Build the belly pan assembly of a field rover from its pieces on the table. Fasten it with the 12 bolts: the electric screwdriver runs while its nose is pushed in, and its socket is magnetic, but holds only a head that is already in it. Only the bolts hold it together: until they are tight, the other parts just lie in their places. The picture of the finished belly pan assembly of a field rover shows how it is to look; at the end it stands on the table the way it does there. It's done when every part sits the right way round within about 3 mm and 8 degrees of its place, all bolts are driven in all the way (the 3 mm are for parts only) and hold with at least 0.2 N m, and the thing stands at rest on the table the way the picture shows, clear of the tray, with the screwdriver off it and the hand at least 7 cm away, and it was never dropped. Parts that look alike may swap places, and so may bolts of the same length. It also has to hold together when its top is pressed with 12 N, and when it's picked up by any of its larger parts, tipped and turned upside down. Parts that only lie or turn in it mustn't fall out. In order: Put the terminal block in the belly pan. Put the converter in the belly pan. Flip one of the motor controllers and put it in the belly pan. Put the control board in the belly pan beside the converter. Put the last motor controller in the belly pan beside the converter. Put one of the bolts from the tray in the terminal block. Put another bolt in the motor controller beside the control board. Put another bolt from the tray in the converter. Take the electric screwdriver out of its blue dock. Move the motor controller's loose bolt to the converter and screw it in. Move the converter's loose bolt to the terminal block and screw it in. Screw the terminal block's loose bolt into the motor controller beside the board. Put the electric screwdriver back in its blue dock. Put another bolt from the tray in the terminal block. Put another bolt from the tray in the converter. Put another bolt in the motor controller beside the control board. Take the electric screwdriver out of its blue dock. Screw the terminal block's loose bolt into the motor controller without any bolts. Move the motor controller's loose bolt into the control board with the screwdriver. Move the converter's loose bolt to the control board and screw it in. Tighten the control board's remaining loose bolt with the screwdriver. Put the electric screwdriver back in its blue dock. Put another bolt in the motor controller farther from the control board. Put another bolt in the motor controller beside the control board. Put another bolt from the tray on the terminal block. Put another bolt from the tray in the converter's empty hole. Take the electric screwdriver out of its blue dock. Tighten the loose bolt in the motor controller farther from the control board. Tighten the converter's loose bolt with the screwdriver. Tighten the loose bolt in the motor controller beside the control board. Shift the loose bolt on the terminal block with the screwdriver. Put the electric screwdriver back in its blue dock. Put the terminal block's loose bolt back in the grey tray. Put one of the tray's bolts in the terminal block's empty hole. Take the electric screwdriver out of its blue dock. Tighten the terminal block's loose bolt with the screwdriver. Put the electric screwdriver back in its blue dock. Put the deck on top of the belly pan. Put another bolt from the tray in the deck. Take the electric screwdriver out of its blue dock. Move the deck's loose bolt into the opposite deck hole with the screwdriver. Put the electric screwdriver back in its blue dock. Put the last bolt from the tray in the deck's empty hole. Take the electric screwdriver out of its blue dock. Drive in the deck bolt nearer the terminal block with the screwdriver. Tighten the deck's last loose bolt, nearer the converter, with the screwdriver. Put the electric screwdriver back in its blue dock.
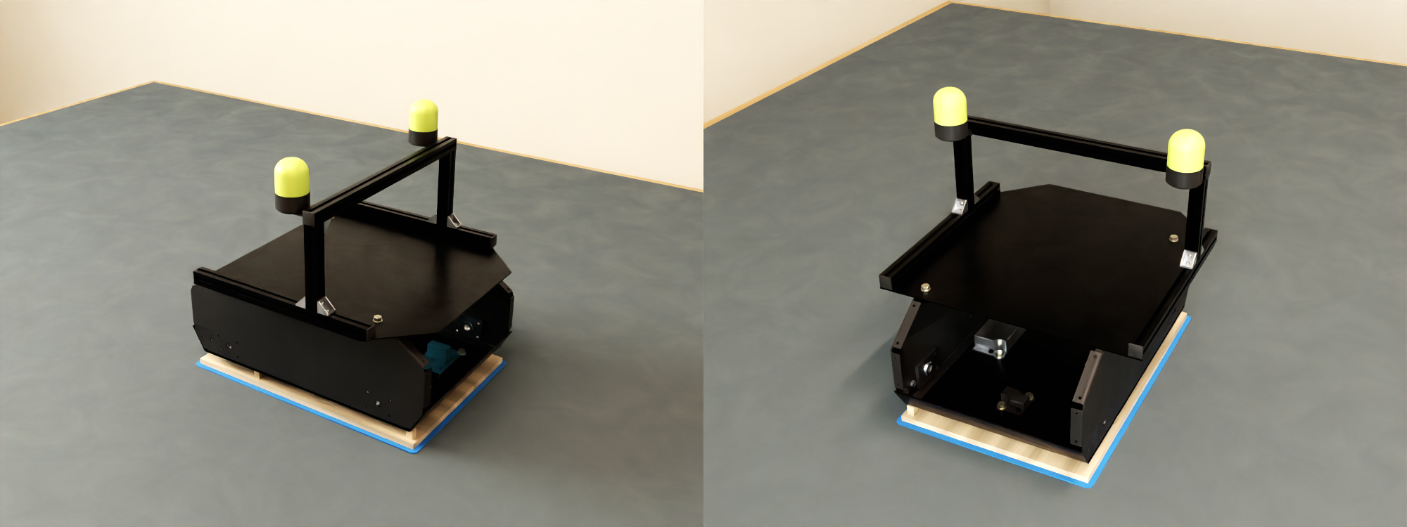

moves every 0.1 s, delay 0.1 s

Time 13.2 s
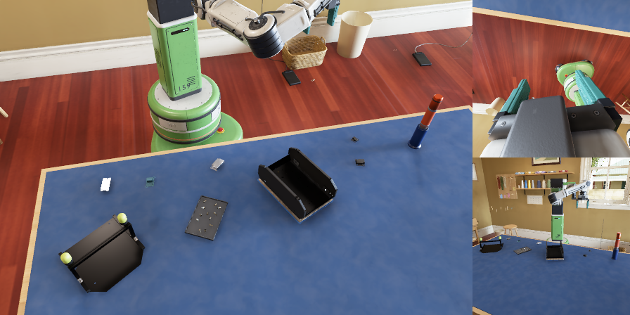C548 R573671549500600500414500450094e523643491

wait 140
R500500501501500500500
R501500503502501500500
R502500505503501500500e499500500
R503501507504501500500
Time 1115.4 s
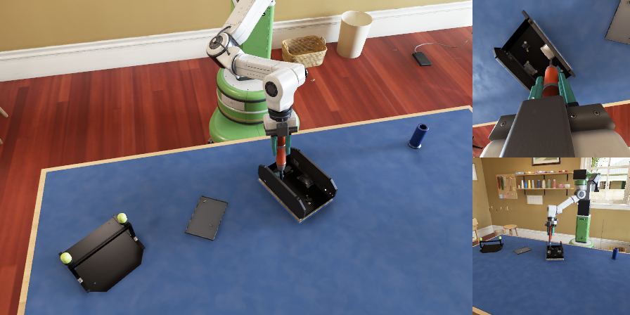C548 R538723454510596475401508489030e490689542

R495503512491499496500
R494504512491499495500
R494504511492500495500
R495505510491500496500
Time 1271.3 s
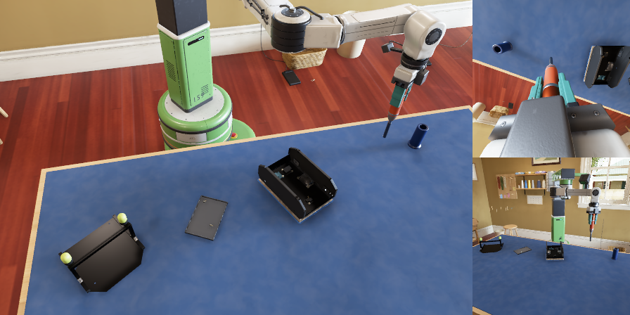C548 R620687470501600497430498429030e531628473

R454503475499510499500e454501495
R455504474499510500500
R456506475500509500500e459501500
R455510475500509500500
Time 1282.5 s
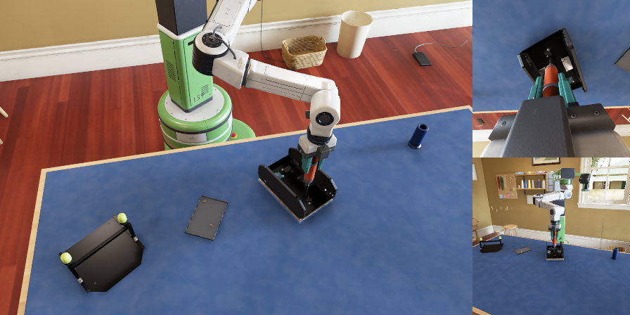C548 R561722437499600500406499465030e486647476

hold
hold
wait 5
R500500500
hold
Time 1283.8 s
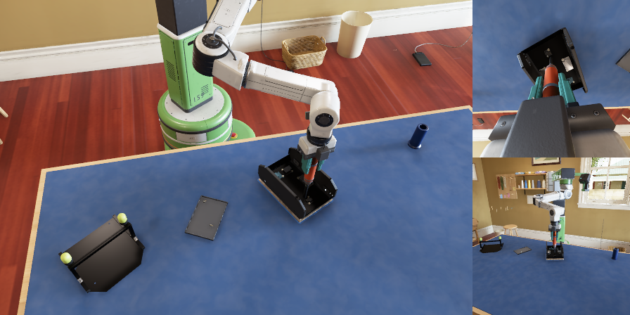C548 R561723437499600500406499465030e486648476

hold
hold
hold
R499500501
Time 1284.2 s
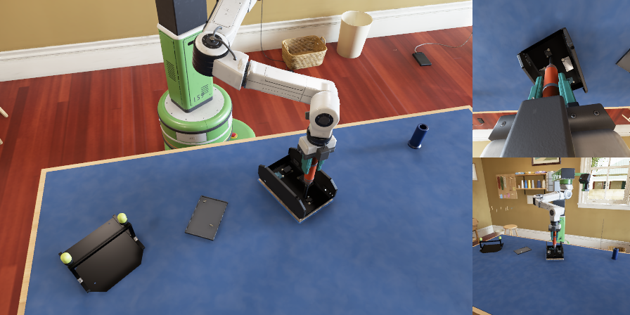C548 R561723437499600500406499465030e486648476

hold
hold
hold
hold
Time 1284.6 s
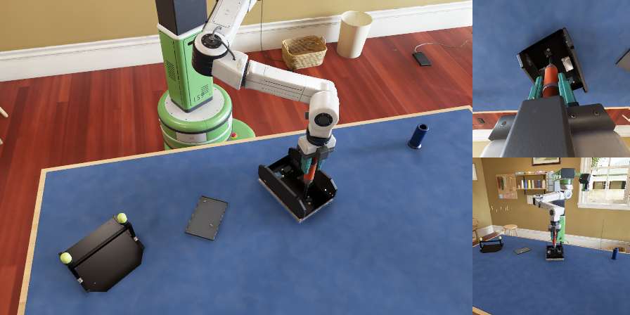C548 R560723437500600500406500465030e486648476

R500500500
hold
hold
hold
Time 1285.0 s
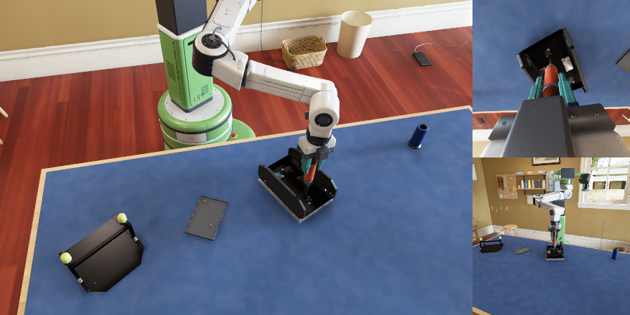C548 R560723437500600500406500465030e486648476

hold
hold
hold
hold
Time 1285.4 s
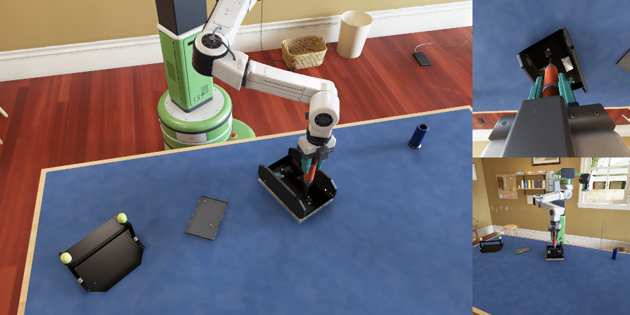C548 R560723437500600500406500465030e486648476

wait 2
R500498501
R500494502499500500500
R501490502498500500500e497492500
R504489502497500499500
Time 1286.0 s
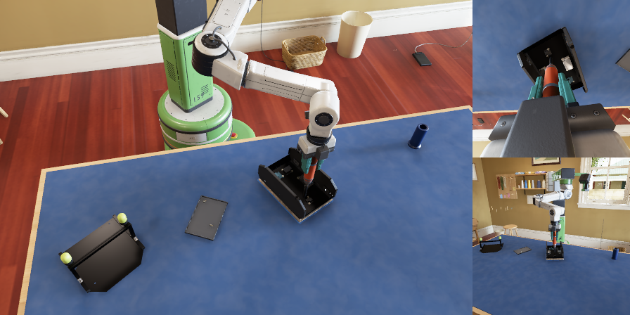C548 R560723437500600499406499465030e485648476

R506492503496500499500
R507495503496500499500
R506499502497500500500
R503502501
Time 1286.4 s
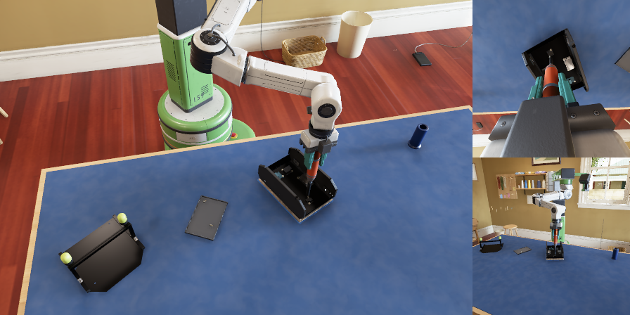C548 R563720438501600494406498465030e485646476

R501503501
R499502501
R500501500
R500501500
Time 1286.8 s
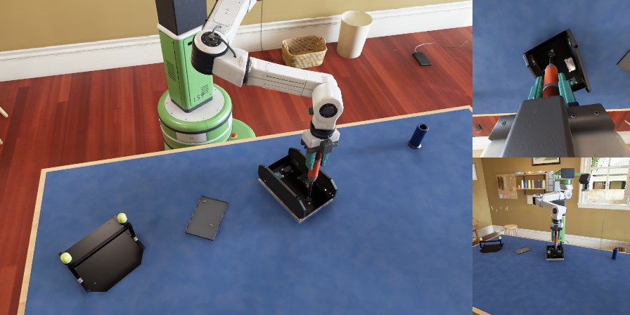C548 R563721439500600493406498465030e485647476

hold
R499500500
hold
R500499501
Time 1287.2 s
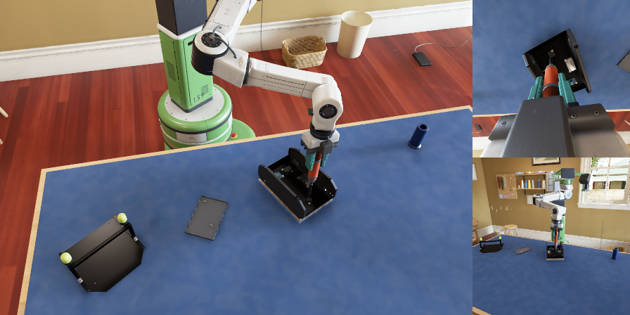C548 R563722438500600493406498465030e485647476

R501499502
hold
hold
hold
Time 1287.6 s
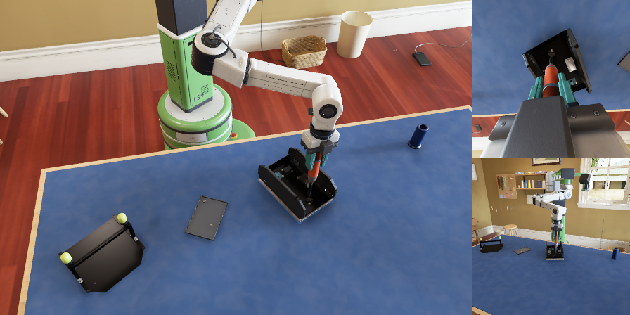C548 R564722439500600493406498465030e485647476

hold
hold
hold
hold
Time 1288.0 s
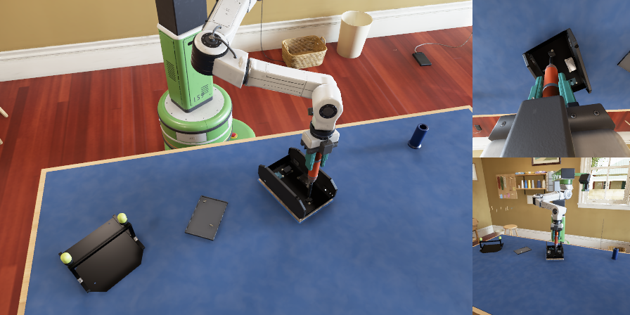C548 R564722439500600493406498465030e485647476

hold
hold
hold
R500500502
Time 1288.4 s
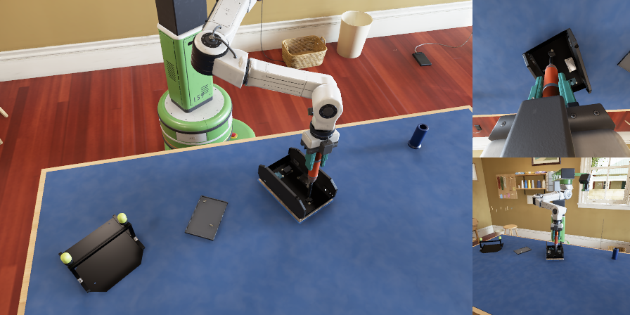C548 R564722439500600493406498465030e485647476

R499500507496500499500
R498501512491500498500
R497502514490500498500e485502506
R497502513491500498500
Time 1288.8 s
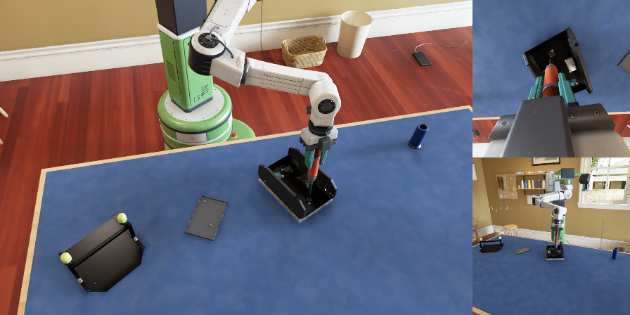C548 R563722442502599483406496465030e481648478

R497502513492500499500
R497503514491500498500
R497504514491500498500
R498505513491500498500
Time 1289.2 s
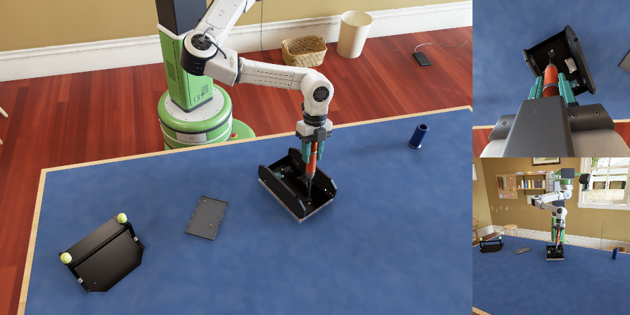C548 R562723447504596471406494466030e477651480

R498506513491499499500
R498506513491499499500
R498506512492500498500e495511506
R498506510493500498500
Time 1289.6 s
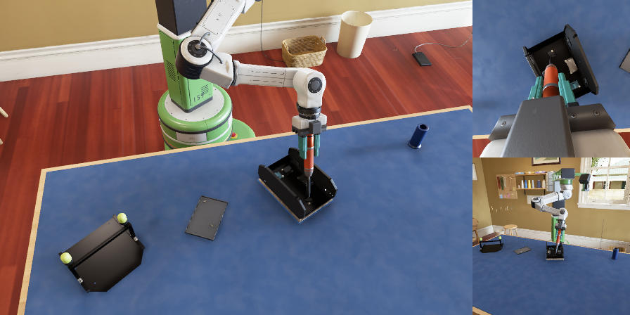C548 R561726453507589454406490466030e473658484

R498505508494500499500
R499503507494500499500
R499502506496500499500
R499502505497500499500
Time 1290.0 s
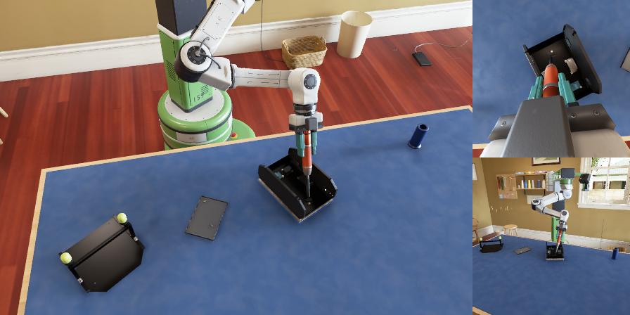C548 R560728456509584446406489468030e472661485

R499501503498500499500
hold
hold
hold
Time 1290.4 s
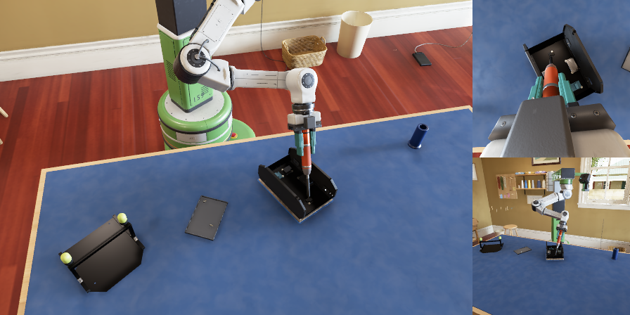C548 R560729457510582443406489468030e471664487

hold
hold
hold
hold
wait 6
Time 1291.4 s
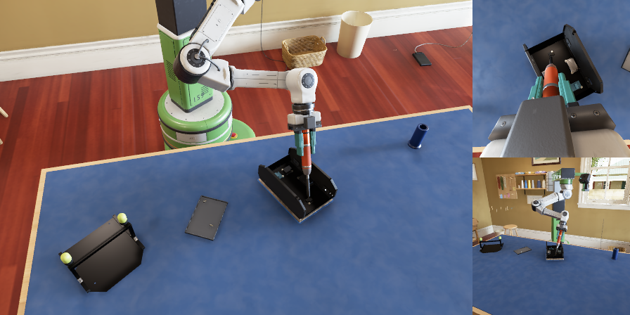C548 R560729457510582443406489468030e471663487

hold
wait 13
R500500501500498502500
R500501502498494504500
R500502502497491506500
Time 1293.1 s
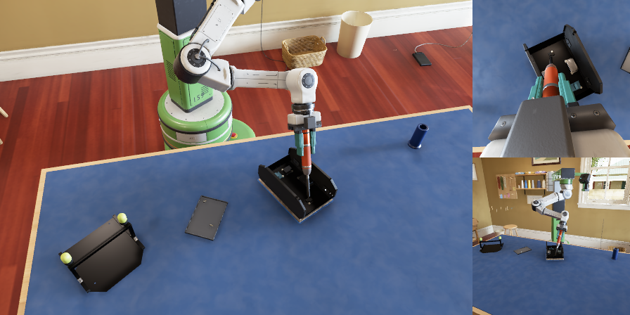C548 R560729457510581442408486465030e472663486

R500501503497490507500
R500500502498491507500e505487493
R500499501500491507500
R500498499502491507500
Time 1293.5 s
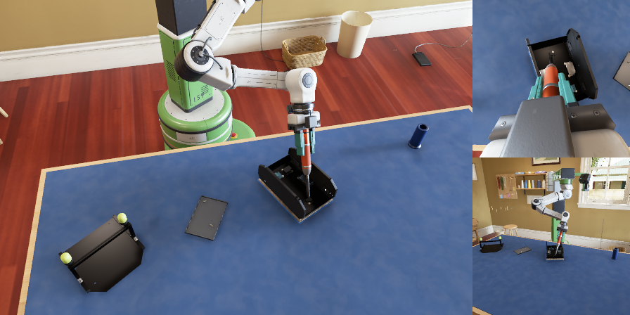C548 R560730458510580441414477454030e473660484

R500498498502490507500
R500498498502492505500
hold
hold
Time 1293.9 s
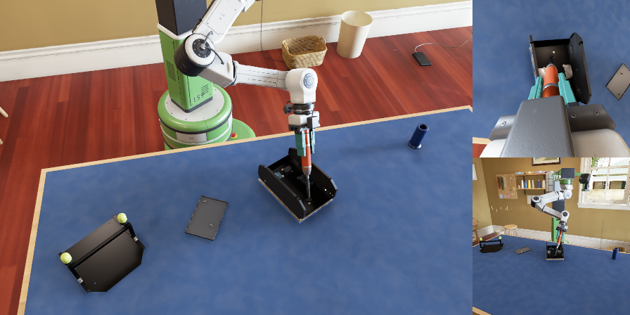C548 R560729457510582443423471444030e474653482

hold
hold
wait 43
R501497499503503499500
R501493497505507496500
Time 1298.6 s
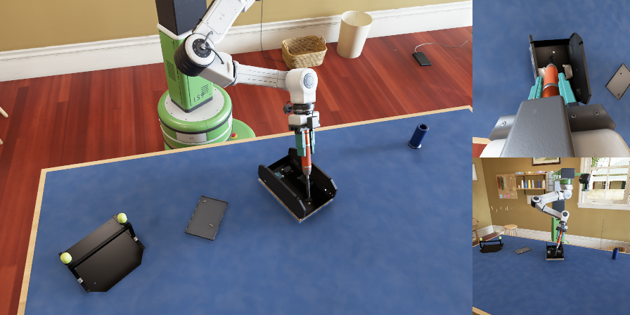C548 R560729457510582443422471444030e474653482

R502491494508509495500e499494499
R502490491510510495500
R503489487512510497500
R503488485514510497500
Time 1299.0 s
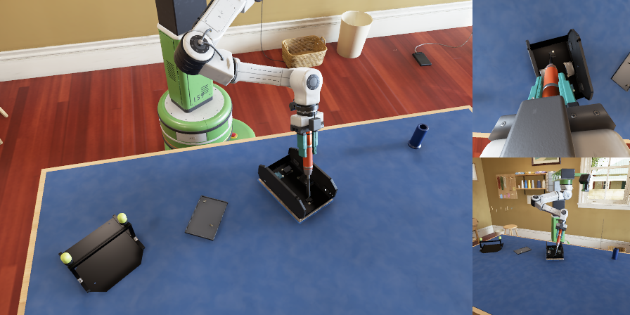C548 R561726453508588454414483453030e474651481

R503488482515511498500
R503487481515511499500
R504485477516508501500
R504484473517503502500
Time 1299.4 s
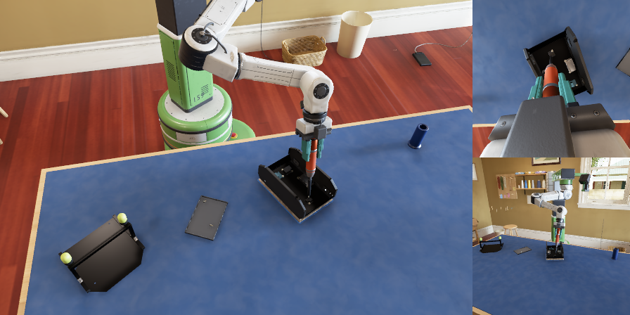C548 R562721446504597475407494464030e477645479

R505486474515501502500e525484490
R504490479512500502500
R503495486509500502500
R502498493506500501500
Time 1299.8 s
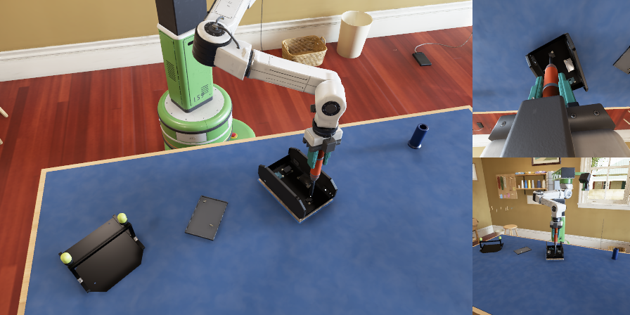C548 R564716435500600498406499465030e489639475

R501497497
hold
hold
hold
hold
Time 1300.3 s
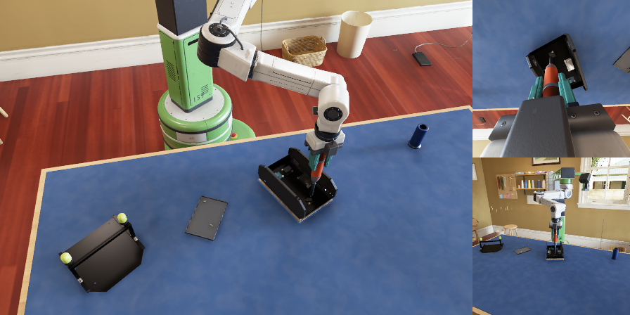C548 R565716434500600499407499464030e490639474

hold
hold
hold
hold
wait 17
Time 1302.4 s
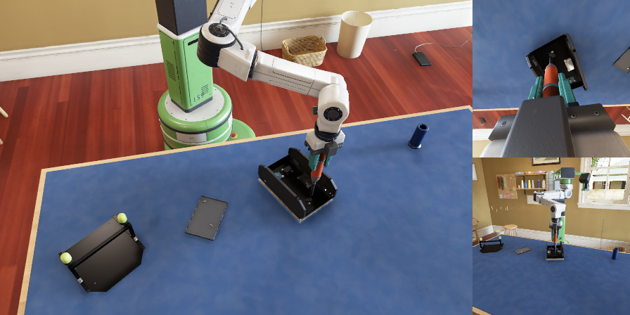C548 R565716434500600499407499464030e490639474

hold
hold
hold
hold
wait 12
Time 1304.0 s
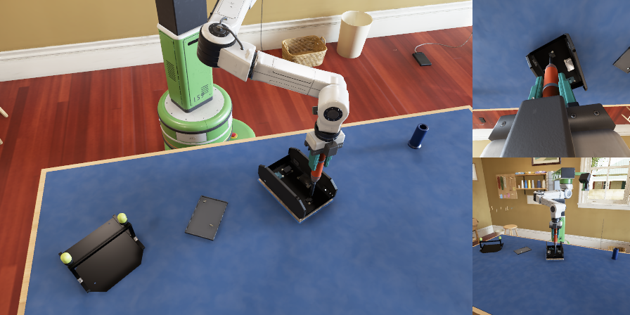C548 R565716434500600499407499464030e490639474

hold
hold
hold
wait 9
R499500501501500500500
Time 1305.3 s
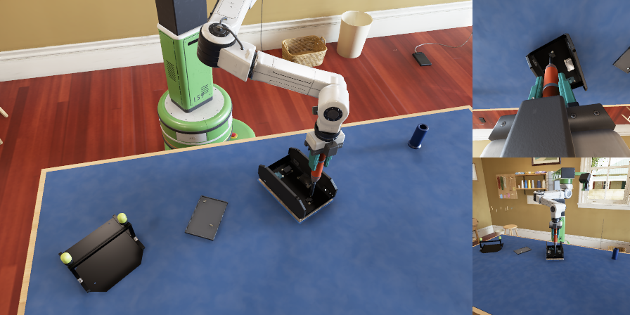C548 R565716434500600499407499464030e490639474

R499504503
R498507504501500501500
R499507503
R499506501
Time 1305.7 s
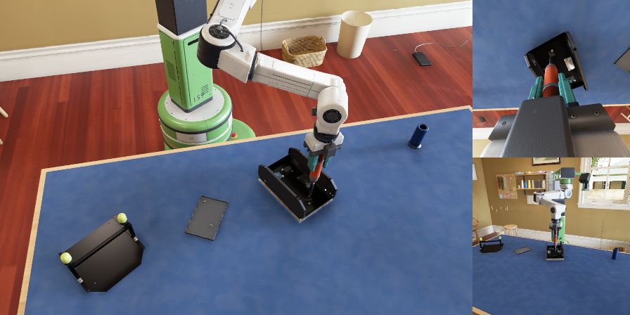C548 R564718435499600501407499464030e490641474

R500504500
R500503500
R500501500
R500501500
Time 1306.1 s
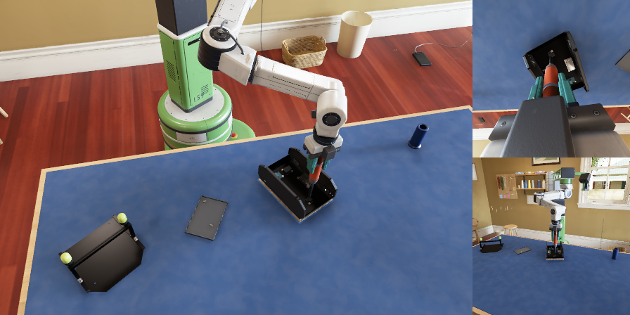C548 R564721435499600501407499464030e491642474

R500500501
R500500501
hold
hold
hold
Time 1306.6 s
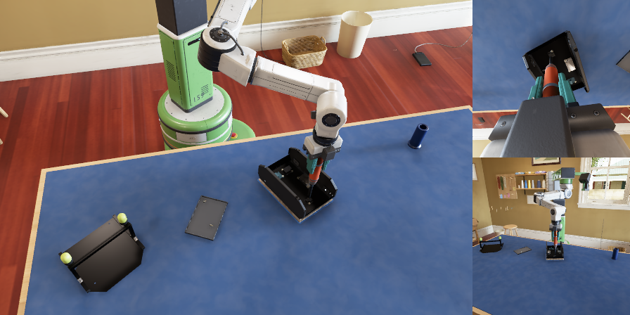C548 R564721435499600501407499464030e491643474

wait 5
R500499500
R500500500
hold
R500500501
hold
R500500500
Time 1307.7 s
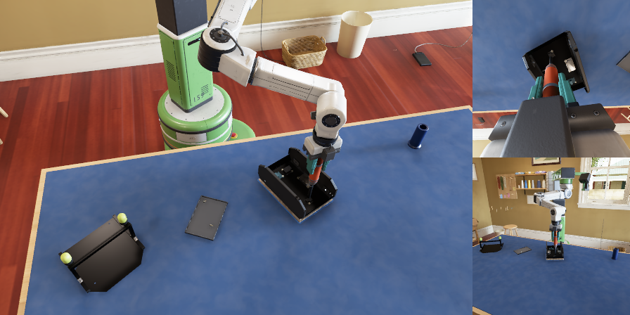C548 R564722435499600501407499464030e491643474

R499500500
hold
hold
R500500501500500500500
hold
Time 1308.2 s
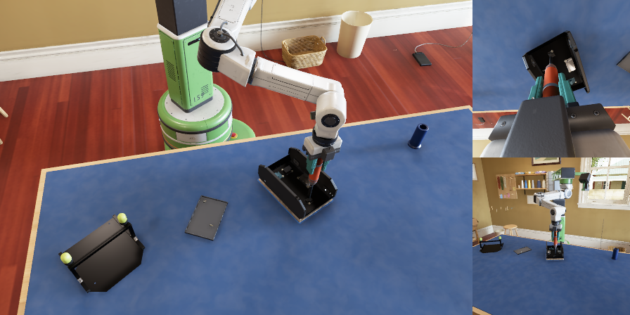C548 R564722435499600501407499464030e490643474

hold
R500500500
hold
hold
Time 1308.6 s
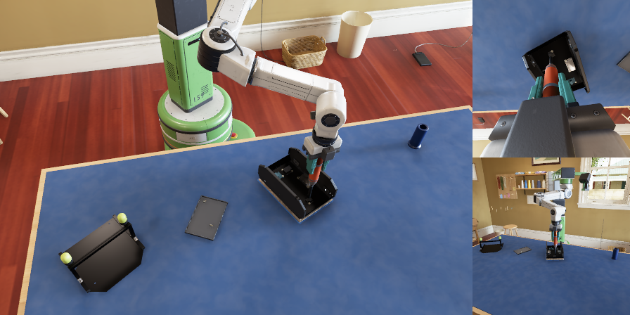C548 R564722435499600501407499464030e490643474

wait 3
R499499500
R499498500
R500498500
R501498500
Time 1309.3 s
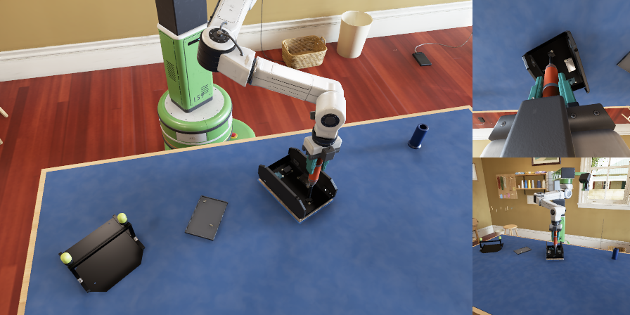C548 R564722435499600501407500464030e490643475

hold
R501499500
hold
R500500500
hold
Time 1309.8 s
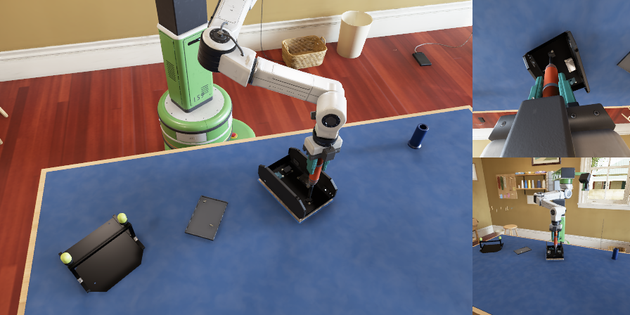C548 R564722435499600501407499464030e491643474

R500500500
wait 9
R500501500
R500502500
R500503500
hold
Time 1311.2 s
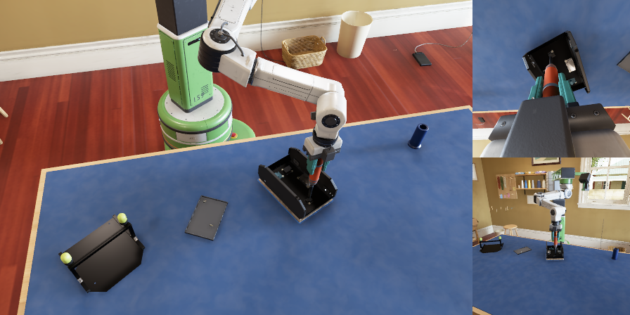C548 R564722435499600501407499464030e491643474

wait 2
R500502501
hold
R500503500
hold
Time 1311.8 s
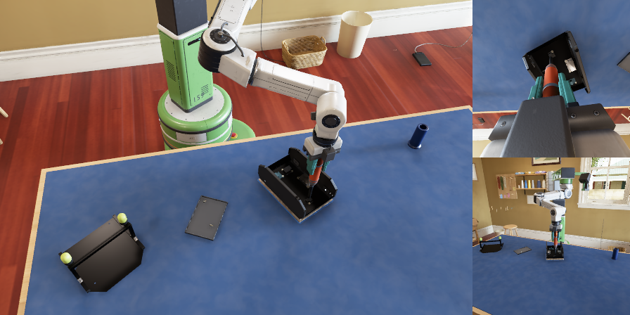C548 R564722435499600501407499464030e491644474

hold
hold
hold
hold
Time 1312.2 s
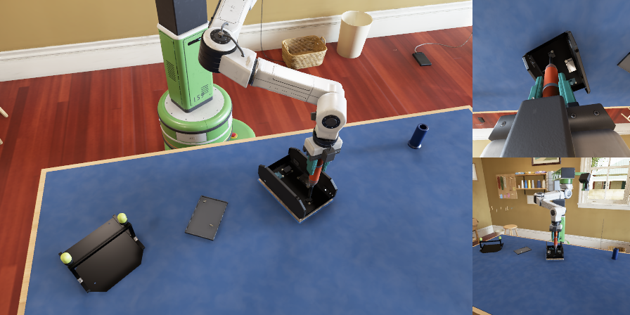C548 R564723435499600501407499464030e491644474

hold
R500503501
hold
hold
